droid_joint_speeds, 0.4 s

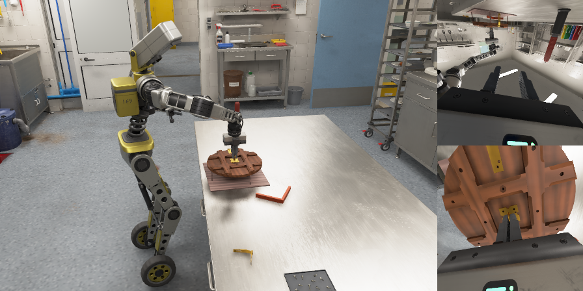R joints 96 66 -122 105 85 -63 -39, 400 -339 108, 1 1 -100, 98 -21 1, 3. L joints -23 38 16 89 -42 83 66, 320 294 150, 38 -92 7, 91 39 16, 40. Torso joints 446. Base. Camera -267 -1834 926, 33 85 -42, 93 -37 -1

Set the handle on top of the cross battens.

[-0.03, -0.02, 0.00, -0.03, -0.01, 0.03, 0.00, 0.97, 0.00, 0.00, 0.00, 0.00, 0.00, 0.00, 0.00, 0.64, 0.000, 0.000, 0.000, 0.000]
